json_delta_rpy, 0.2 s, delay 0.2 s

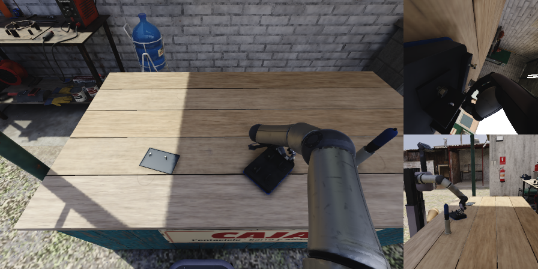R 507 -374 44, -62 -53 -58, 65 -76 0, 0, tips 15 34 90, 16 45 91, 6 37 54, -8 36 48. Base. Head 0 50. Camera 128 -2 651, 64 0 -77, 0 -100 0

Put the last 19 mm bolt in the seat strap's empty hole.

{"arm": {"position": {"x": 0.3, "y": 0.0, "z": -0.1}, "rotation": {"roll": -1.7, "pitch": 2.6, "yaw": 0.4}}}
